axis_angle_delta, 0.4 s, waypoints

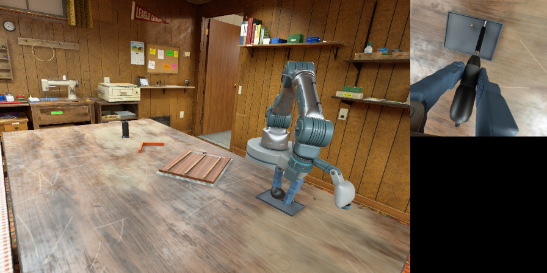R 545 375 830, -11 -21 -97, 2 98 -21, 30. Base. Camera 1193 682 1213, -64 -71 -28, -75 66 7

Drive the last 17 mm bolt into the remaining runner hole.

position: 0.1 0.0 -0.3; rotation: -0.17 0.99 -0.02 3.4; gripper: 2.1
